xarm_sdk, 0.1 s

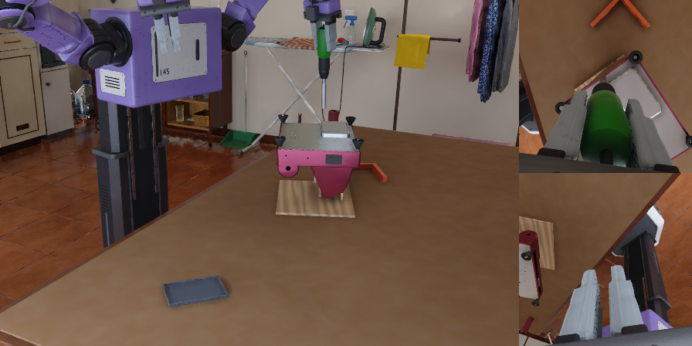R 428 -296 450, -14 26 -95, -55 -83 -15, 14. L 423 264 407, 1 22 -98, 99 -16 -3, 37. Base. Camera 1324 -1069 587, -61 72 -33, 76 65 1
right.set_servo_cartesian([428.0, -295.5, 450.4, -171.3, 15.2, -31.1])
right.set_gripper_position(123)
left.set_servo_cartesian([423.5, 263.6, 407.0, -178.5, -12.7, 80.3])
left.set_gripper_position(334)
base.move(0.0, 0.0, 0.0)

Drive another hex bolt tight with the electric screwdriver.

right.set_servo_cartesian([428.1, -295.2, 450.5, -171.2, 15.1, -31.1])
left.set_servo_cartesian([371.8, 223.0, 408.9, -178.2, -12.3, 85.7])
left.set_gripper_position(256)
base.move(0.1, 0.0, 0.0)
